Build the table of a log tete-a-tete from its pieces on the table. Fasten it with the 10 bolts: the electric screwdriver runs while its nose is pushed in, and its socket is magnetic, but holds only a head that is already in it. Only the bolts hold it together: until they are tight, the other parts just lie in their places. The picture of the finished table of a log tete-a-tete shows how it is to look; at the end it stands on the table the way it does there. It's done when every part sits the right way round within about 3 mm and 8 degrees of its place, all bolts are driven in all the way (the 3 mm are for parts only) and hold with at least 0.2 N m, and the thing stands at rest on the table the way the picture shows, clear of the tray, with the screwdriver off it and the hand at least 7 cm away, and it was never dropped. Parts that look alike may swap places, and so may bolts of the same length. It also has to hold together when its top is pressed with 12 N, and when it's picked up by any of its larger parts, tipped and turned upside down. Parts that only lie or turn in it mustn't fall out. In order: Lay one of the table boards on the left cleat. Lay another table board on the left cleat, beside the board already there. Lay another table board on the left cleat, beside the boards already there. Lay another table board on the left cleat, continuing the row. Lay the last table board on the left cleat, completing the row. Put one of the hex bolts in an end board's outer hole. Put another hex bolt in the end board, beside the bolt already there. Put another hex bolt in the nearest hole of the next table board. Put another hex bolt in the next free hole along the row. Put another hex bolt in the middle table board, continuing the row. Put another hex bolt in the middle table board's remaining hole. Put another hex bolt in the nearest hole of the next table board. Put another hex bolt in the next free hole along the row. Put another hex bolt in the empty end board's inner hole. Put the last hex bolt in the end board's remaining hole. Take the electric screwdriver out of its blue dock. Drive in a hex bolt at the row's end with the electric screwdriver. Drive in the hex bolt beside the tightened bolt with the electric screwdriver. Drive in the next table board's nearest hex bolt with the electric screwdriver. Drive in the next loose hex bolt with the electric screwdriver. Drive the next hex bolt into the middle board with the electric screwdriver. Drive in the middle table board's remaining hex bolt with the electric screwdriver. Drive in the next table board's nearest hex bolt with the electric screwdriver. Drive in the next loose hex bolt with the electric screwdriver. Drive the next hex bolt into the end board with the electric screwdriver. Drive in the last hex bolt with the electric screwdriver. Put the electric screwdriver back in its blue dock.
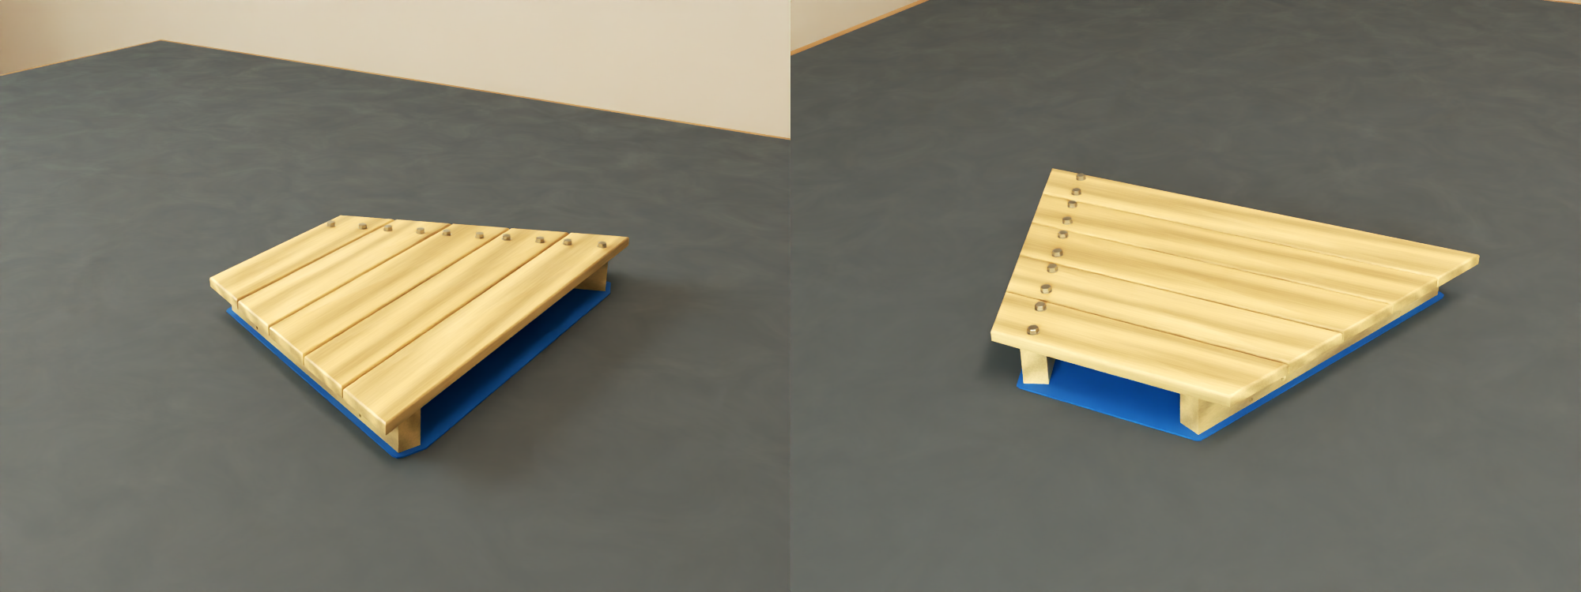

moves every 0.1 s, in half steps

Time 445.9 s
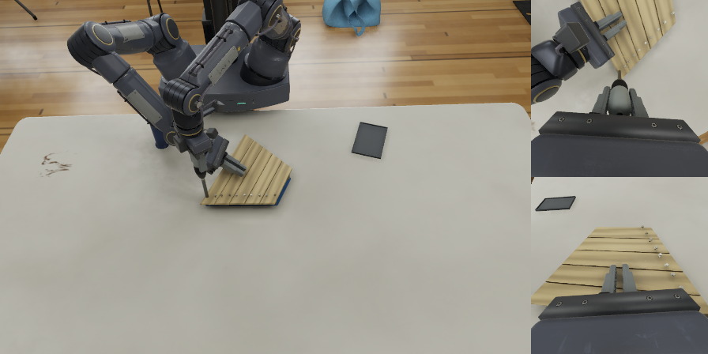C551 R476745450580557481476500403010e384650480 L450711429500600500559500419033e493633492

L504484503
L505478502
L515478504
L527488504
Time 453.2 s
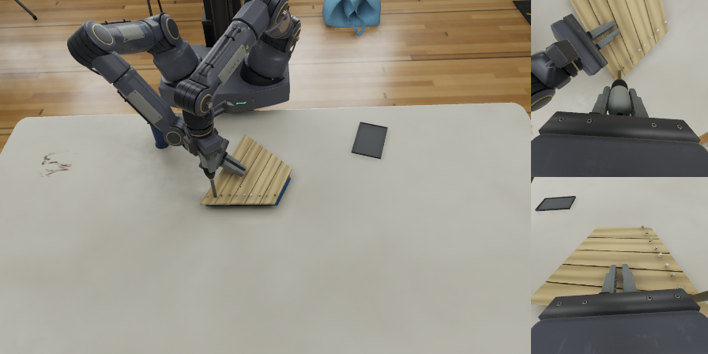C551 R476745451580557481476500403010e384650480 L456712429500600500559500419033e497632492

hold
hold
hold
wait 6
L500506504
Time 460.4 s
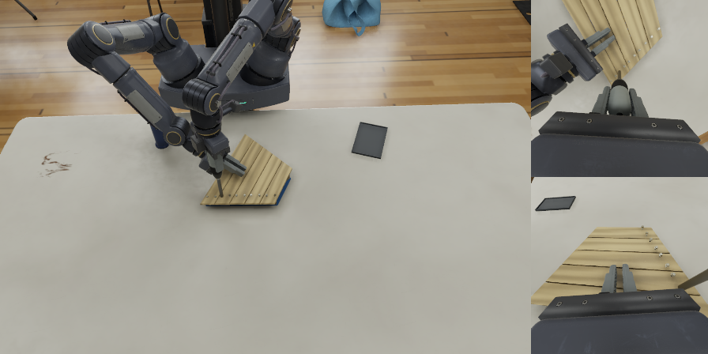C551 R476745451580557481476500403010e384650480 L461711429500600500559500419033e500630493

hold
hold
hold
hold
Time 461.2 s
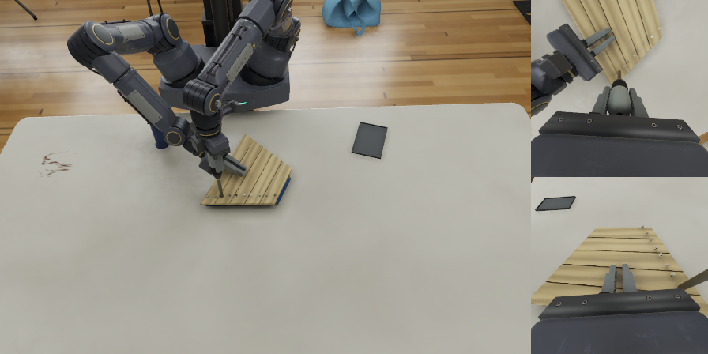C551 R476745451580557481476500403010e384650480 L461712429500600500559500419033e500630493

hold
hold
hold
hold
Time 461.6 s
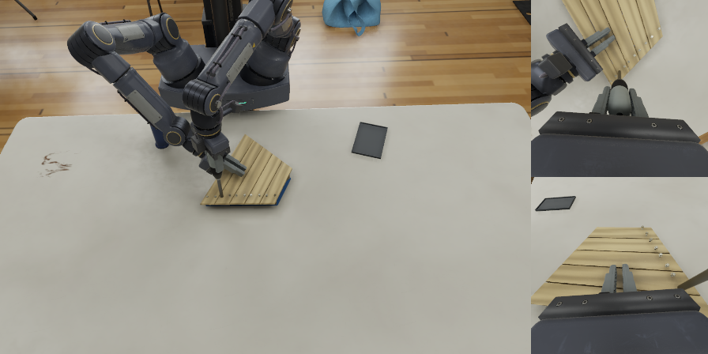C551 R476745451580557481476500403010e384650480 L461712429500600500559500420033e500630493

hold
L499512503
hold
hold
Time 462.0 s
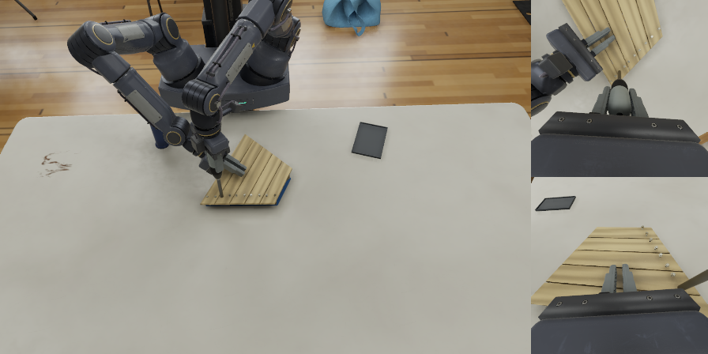C551 R476745451580557481476500403010e384650480 L460712429500600500559500419033e500630493

hold
L502512504
hold
hold
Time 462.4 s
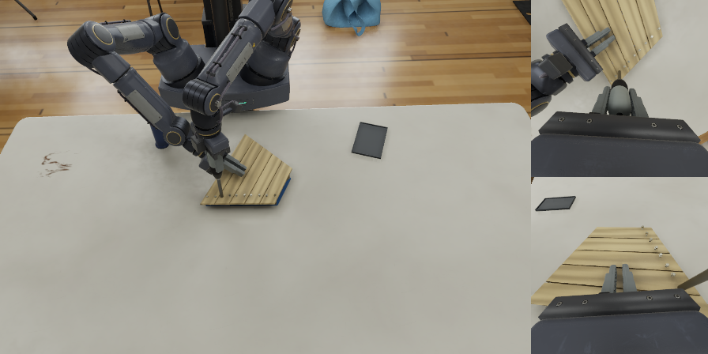C551 R476745451580557481476500403010e384650480 L461712429500600500559500419033e500630493

Le492502497
hold
hold
hold
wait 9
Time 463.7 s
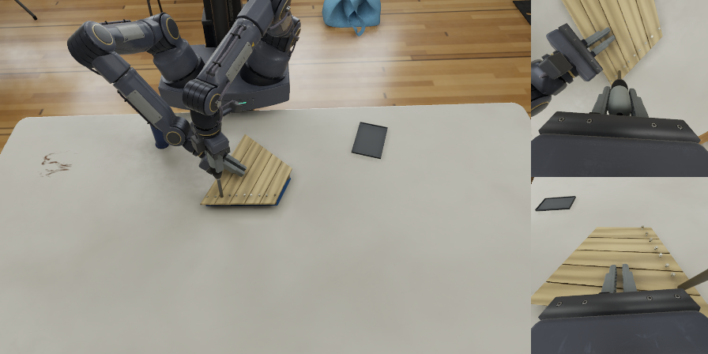C551 R476745451580557481476500403010e384650480 L460712429500600500559500419033e499630493

hold
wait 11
L501510502
L501506502
L502498504
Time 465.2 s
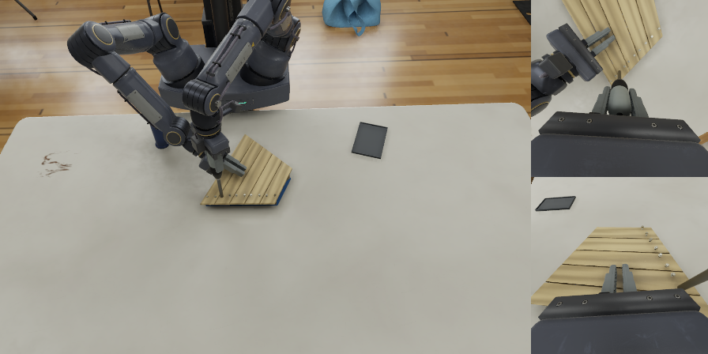C551 R476745451580557481476500403010e384650480 L460712429500600500559500419033e499630493

L502488504
L502482504
L504478503
L513478503
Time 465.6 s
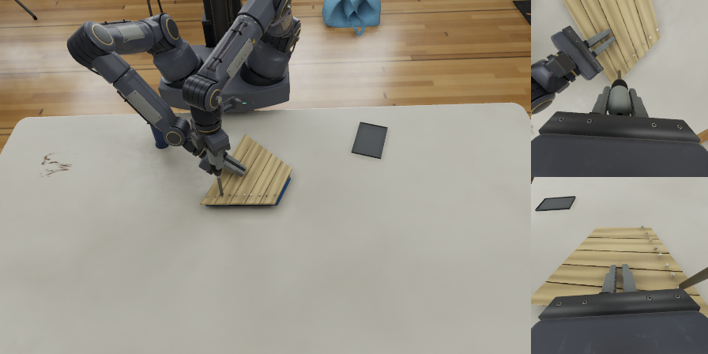C551 R476745450580557481476500403010e384650481 L461708429500600500559500419033e500629494

L526488503
L530494503
L523496502
L512498501
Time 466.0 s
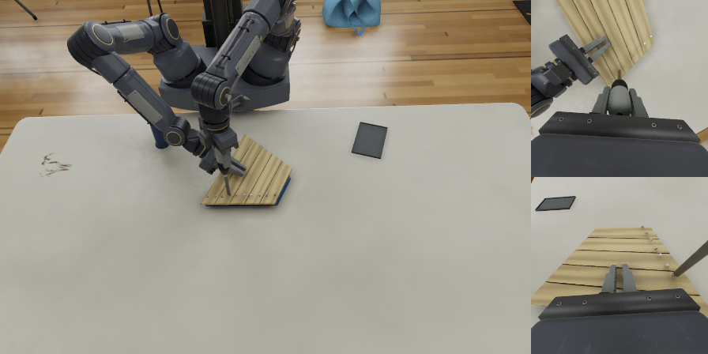C551 R477745451580557481476500403010e384650480 L466708429500600500559500419033e503628495

hold
hold
hold
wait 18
L502498504
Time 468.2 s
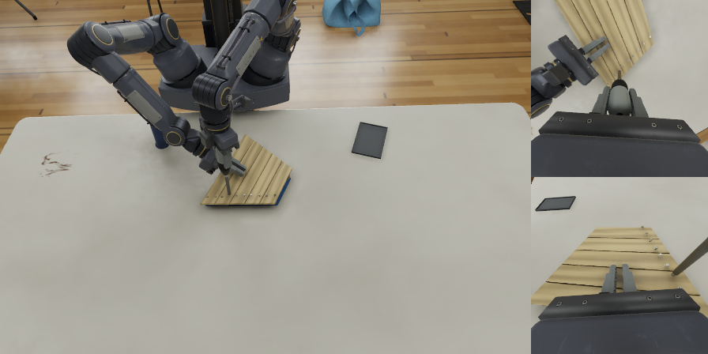C551 R476745450580557481476500403010e384650480 L466708429500600500559500419033e503628495

L502506504
L502514504
L501516502
L501514502
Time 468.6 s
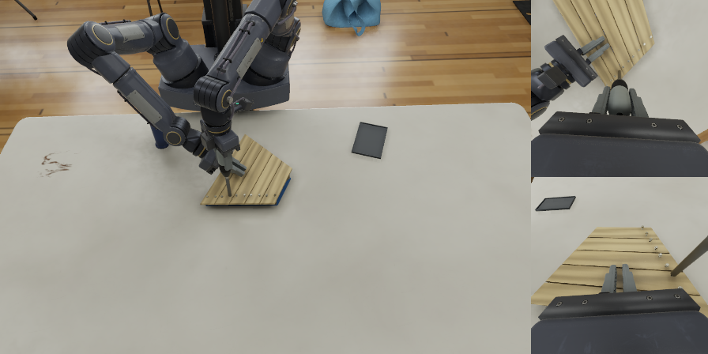C551 R476745451580557481476500403010e384650480 L467710429500600500559500419033e503628495

hold
L501510502
L501510502
hold
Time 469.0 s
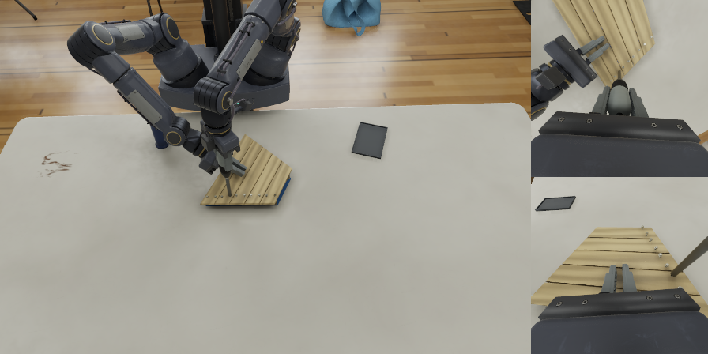C551 R476745451580557481476500403010e384650480 L467711429500600500559500419033e503628495

L499512503
hold
hold
hold
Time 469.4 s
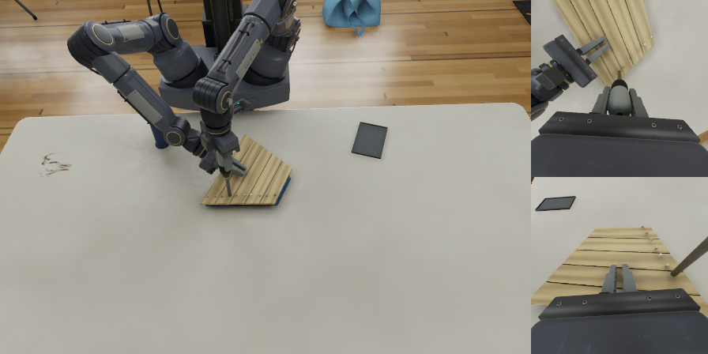C551 R477745451580557481476500403010e384650480 L467711429500600500559500419033e503628495

hold
hold
L502512504
hold
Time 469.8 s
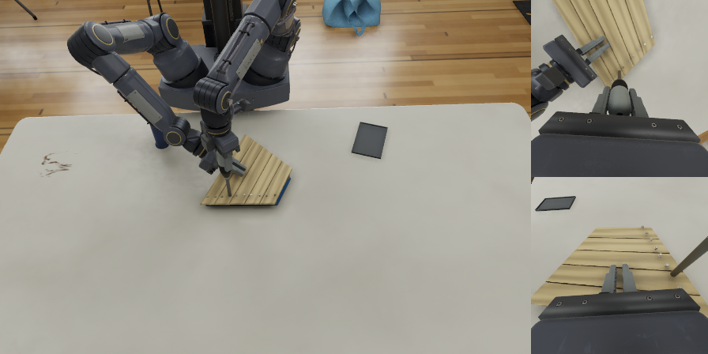C551 R476745451580557481476500403010e384650480 L467711429500600500559500419033e503628495

hold
hold
hold
hold
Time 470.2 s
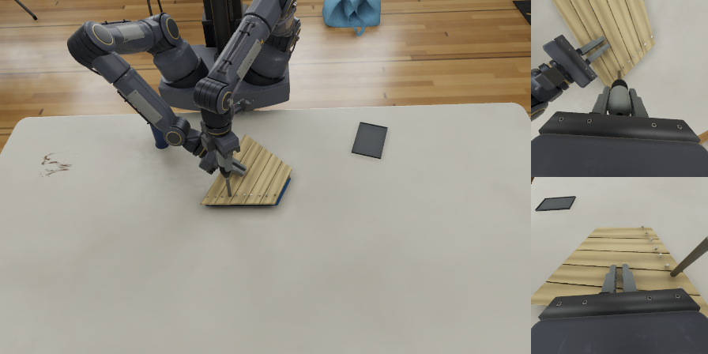C551 R476745451580557481476500403010e384650480 L467711429500600500559500419033e503628495

hold
L499512503
hold
hold
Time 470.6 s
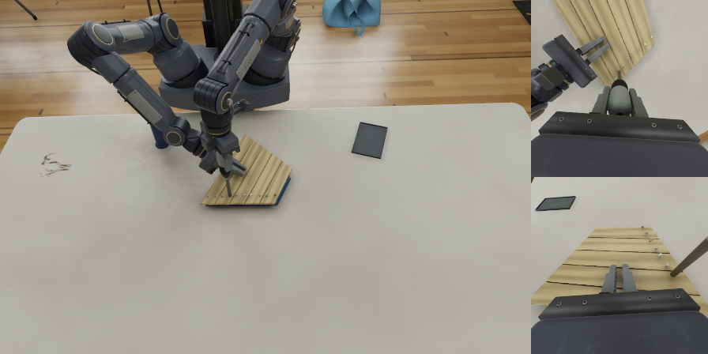C551 R476745451580557481476500403010e384650480 L467711429500600500559500419033e503628495

hold
L502512504
hold
hold
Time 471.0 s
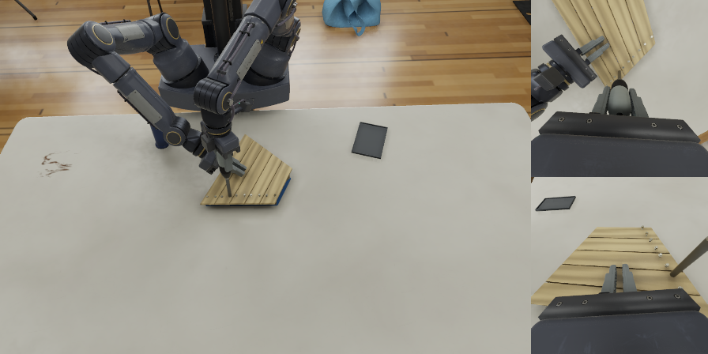C551 R476745451580557481476500403010e384650480 L467711429500600500559500419033e503628495

hold
hold
L501512502
hold
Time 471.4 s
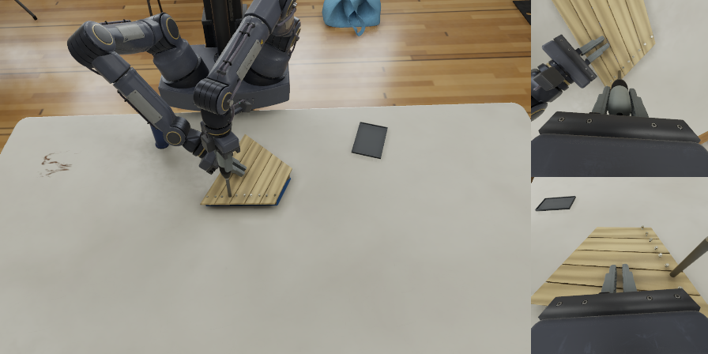C551 R476745451580557481476500403010e384650480 L467711429500600500559500419033e503629494

hold
hold
L500512504
hold
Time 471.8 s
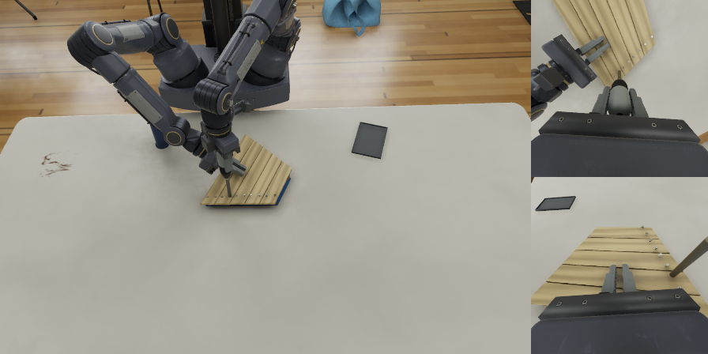C551 R476745451580557481476500403010e384650480 L467712429500600500559500419033e503629494

hold
hold
L501512502
hold
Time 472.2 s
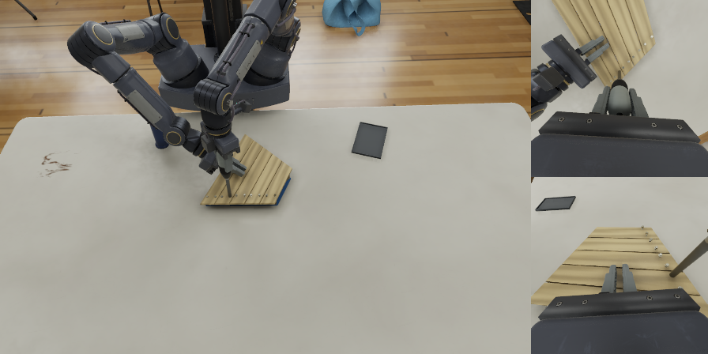C551 R476745451580557481476500403010e384650480 L467712429500600500559500419033e503629494

hold
hold
hold
hold
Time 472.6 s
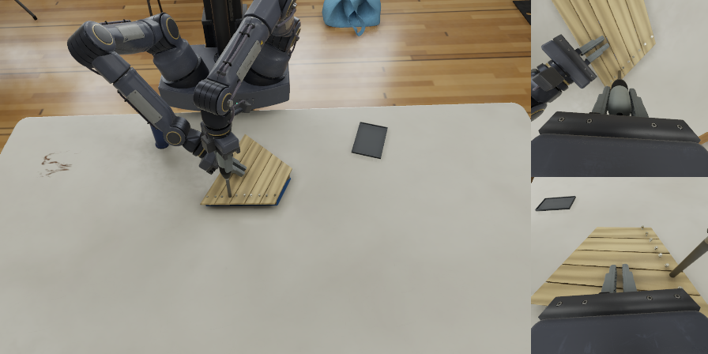C551 R476745451580557481476500403010e384650480 L467712429500600500559500419033e503629494

L500512504
hold
hold
hold
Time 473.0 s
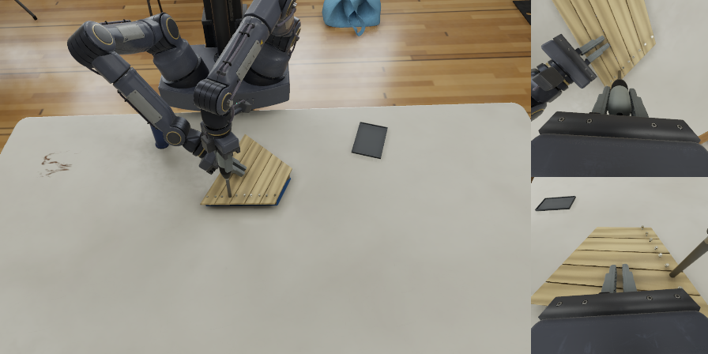C551 R476745451580557481476500403010e384650480 L467712429500600500559500419033e503629494

hold
hold
hold
hold
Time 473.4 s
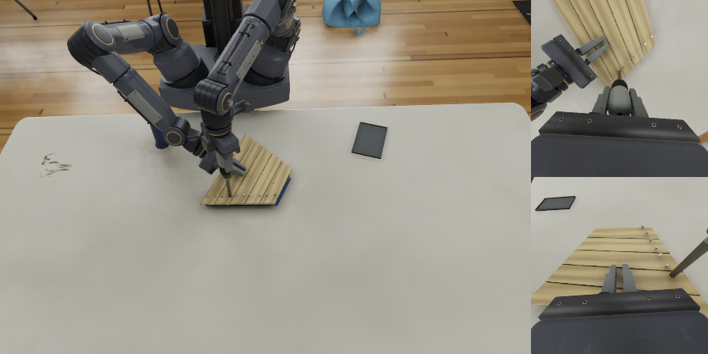C551 R477745451580557481476500403010e384650480 L467712429500600500559500419033e503629494

hold
hold
hold
L501508502
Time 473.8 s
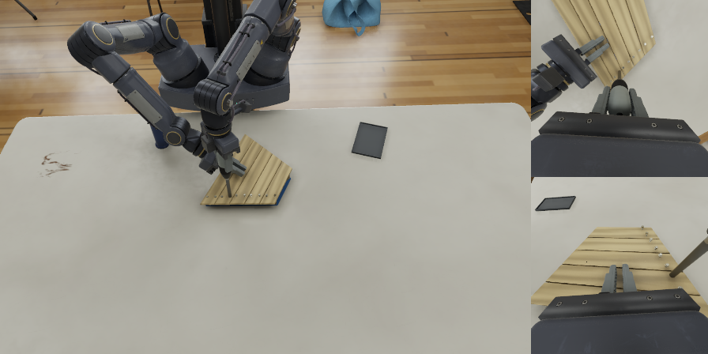C551 R477745451580557481476500403010e384650480 L467712429500600500559500419033e503629494

L499502503
L501490502
L501480502
L508478503
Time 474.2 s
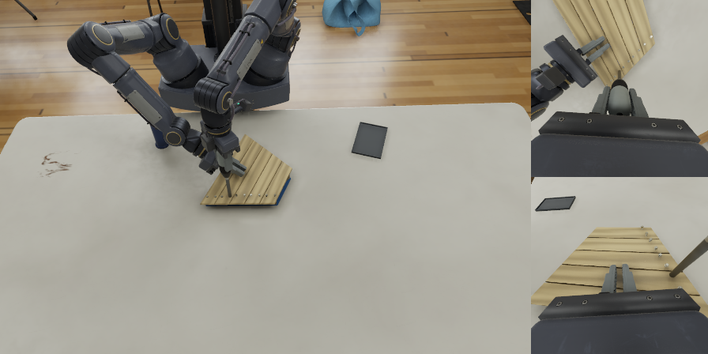C551 R476745450580557481476500403010e384650481 L467710429500600500559500419033e503628495

L515474504
L520486504
L521494503
L515498504
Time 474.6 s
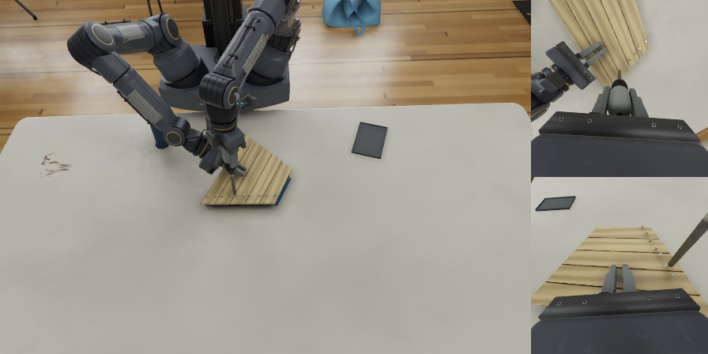C551 R477745450580557481476500403010e384650480 L471707429500600500559500419033e505627496

hold
L501498502
hold
hold
